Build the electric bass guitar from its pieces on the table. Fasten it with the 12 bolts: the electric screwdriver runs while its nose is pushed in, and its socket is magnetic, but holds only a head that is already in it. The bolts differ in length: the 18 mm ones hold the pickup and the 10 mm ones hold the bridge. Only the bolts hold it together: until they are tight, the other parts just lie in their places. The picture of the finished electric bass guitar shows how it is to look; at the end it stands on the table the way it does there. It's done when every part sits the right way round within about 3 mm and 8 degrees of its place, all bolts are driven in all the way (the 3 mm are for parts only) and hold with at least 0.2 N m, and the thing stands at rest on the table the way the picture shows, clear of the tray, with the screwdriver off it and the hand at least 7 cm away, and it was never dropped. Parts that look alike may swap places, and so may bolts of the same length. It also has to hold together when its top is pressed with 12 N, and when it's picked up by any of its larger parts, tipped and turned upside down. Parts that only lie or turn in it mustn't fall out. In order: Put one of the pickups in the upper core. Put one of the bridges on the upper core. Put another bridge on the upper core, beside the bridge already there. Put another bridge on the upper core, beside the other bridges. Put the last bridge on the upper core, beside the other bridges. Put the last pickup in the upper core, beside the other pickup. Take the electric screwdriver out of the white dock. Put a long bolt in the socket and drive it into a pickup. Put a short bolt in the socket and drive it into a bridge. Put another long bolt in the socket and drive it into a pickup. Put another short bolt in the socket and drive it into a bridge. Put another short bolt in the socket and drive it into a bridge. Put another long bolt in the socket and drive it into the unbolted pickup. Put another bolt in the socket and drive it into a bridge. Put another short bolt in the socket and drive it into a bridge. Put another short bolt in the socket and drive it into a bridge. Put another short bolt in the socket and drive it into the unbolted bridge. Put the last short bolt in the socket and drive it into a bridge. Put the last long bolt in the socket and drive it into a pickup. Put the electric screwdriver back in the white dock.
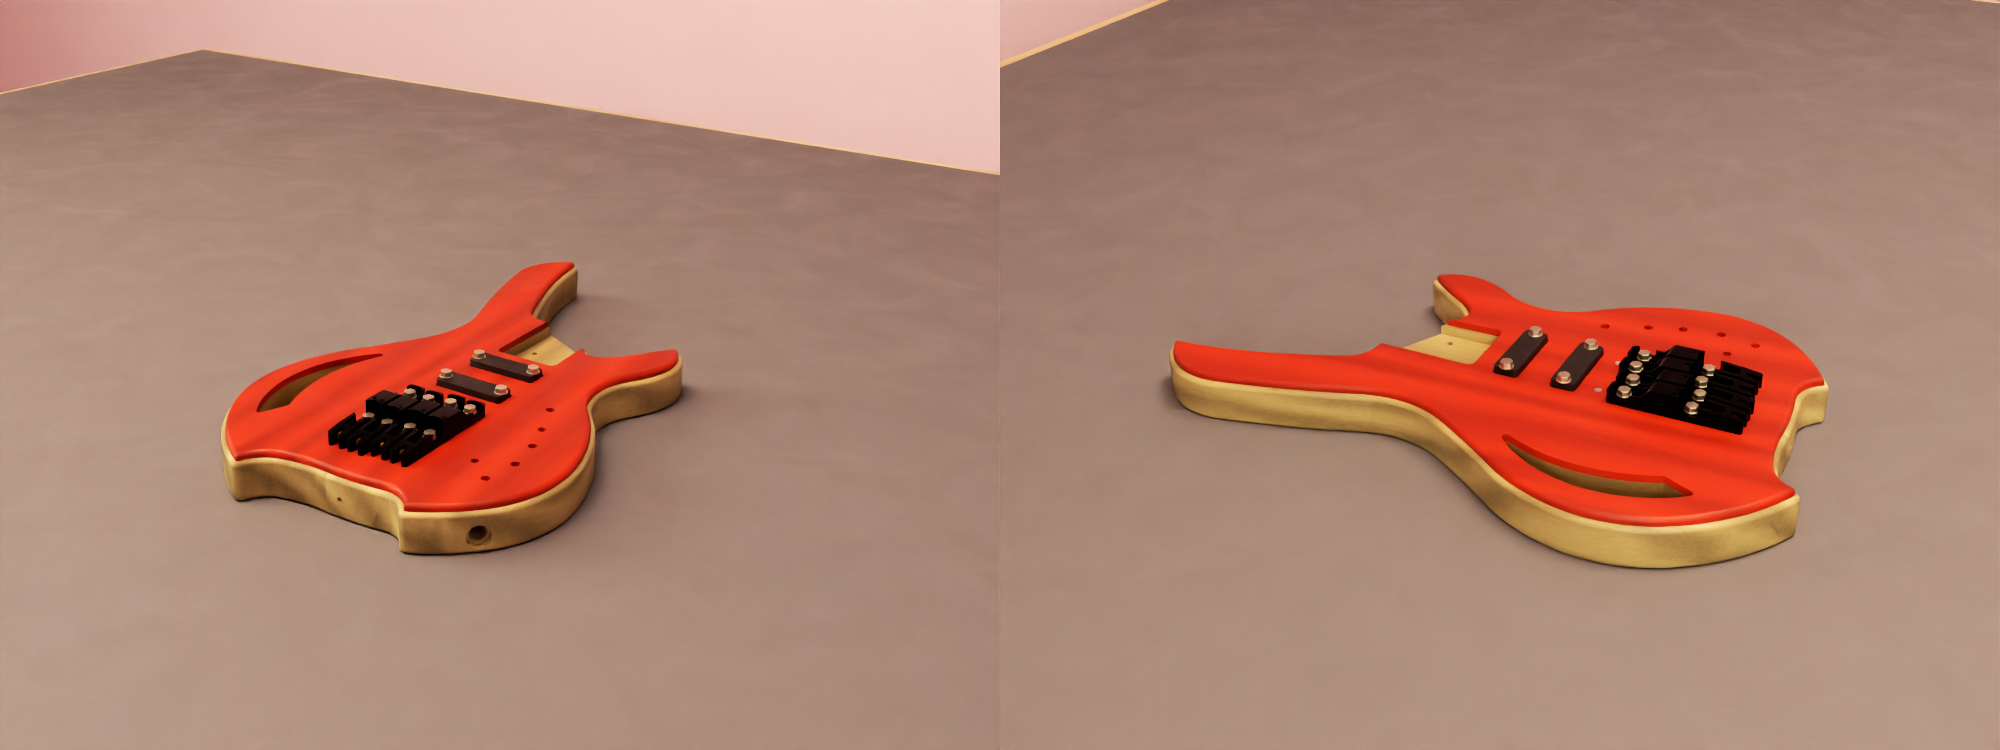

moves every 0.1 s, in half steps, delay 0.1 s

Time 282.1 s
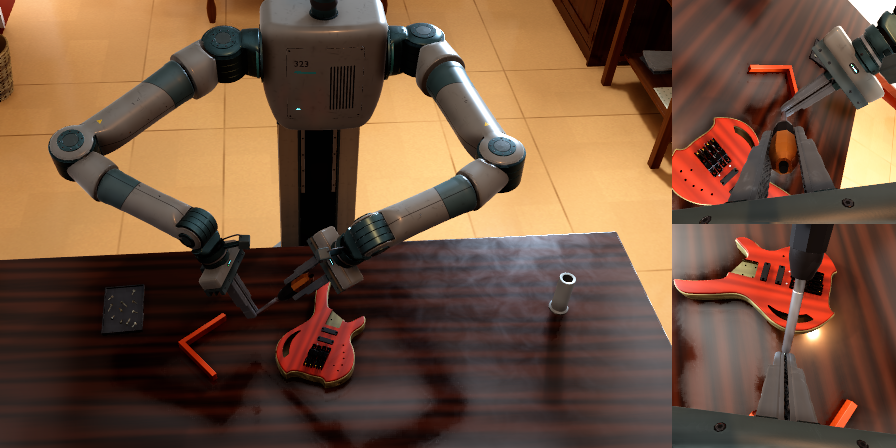C544 R461866553541591489475500403002e362790605 L483836546441579517447447566027e592775585

hold
hold
hold
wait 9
R502498500500500500514
R502498500500500500508
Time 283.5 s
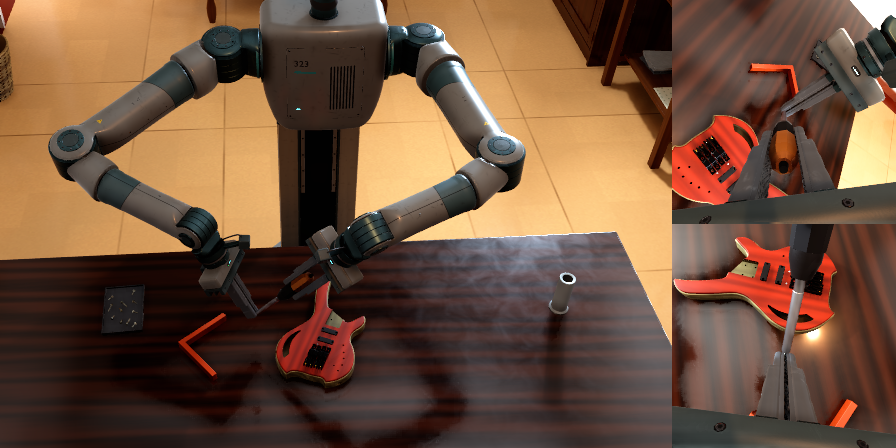C544 R461866553541591489475500403006e362790605 L483836546441579516446447565027e592775585

hold
hold
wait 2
R499496504 L506494501
R486484507498496501500 L516482500499500498500
R470472511493490504500 L528472497496500491500
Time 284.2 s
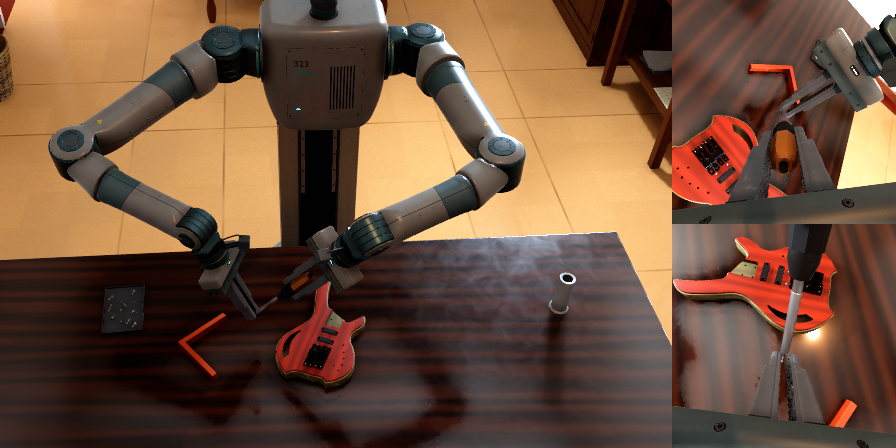C544 R460865553541591489475500403009e362790606 L484835546441579517446446565027e593775585

R450468518487480509500 L540470498493500478500
R436474525482472514504 L547478501490500467500
R426486531479466517500 L552488505489500460500
R424498531479462519497 L556496506488500458500
R424504531481462520500 L558502508488500456500
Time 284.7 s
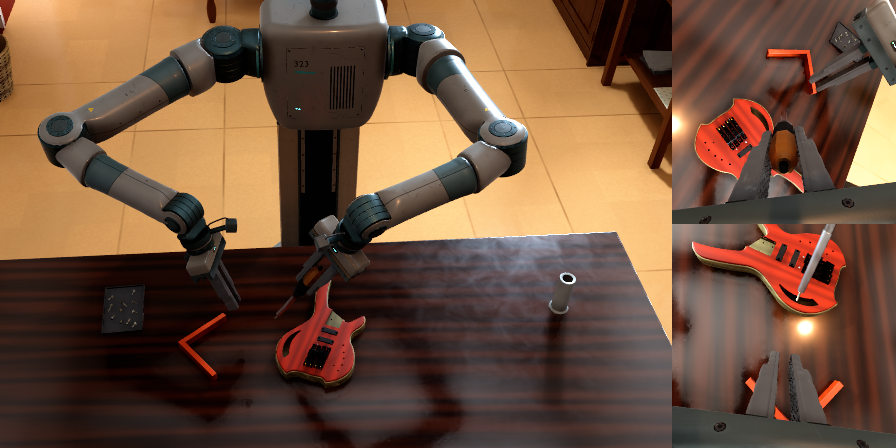C544 R447861557535592485495486401012e354785614 L493832546460591511436464568027e592762585

R426508531480462522500 L558506508486500455500
R426510533482462522500 L553514509486500455500
R425512535482460522500 L548520508488500456500
R423514535482460522500 L537526507489500462500
R423516535484460523500 L526526502491500469500
